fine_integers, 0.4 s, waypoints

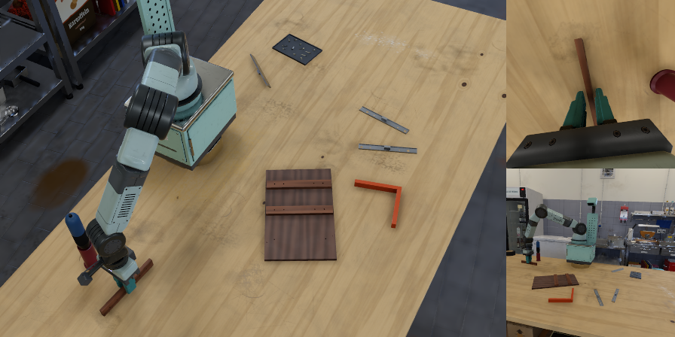R 137 -500 26, 0 0 -100, -99 11 0, 21. Camera 917 -1001 1465, -37 53 -77, 86 51 -6
13732,-50015,2637,20917,-23413,43,2076

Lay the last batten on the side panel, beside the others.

13712,-50023,2653,20936,-23414,20,1476
